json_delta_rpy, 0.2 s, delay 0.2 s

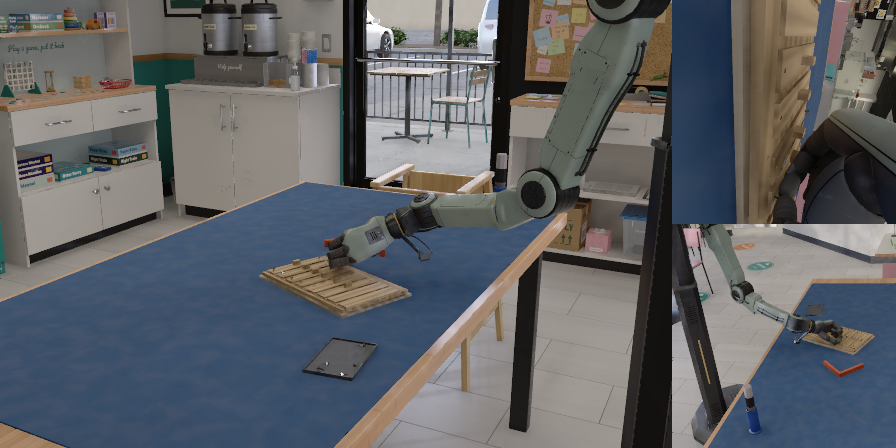R 546 -438 28, 56 -63 -54, 75 66 0, 0, tips 22 46 128, 25 65 130, 8 53 85, -13 50 75. Base. Camera 757 1294 637, -12 -95 -28, -99 12 -1

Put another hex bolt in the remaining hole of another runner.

{}
